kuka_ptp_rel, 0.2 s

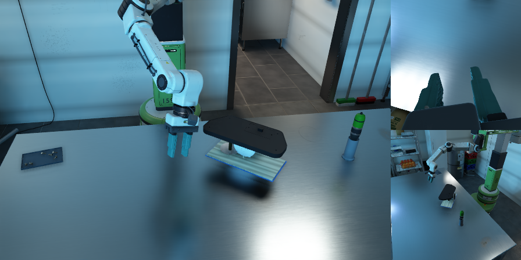R joints 27 94 -125 58 -86 55 13, 994 -41 171, 28 -18 -94, -32 91 -27, 38. Torso joints 487. Base. Camera 1888 -111 844, -83 12 -55, 14 99 0

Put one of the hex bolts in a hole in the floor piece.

PTP_REL {A1 3.51, A2 0.18, A3 -1.71, A4 0.92, A5 -3.39, A6 -4.11, A7 5.86}
GRIP(39.7)
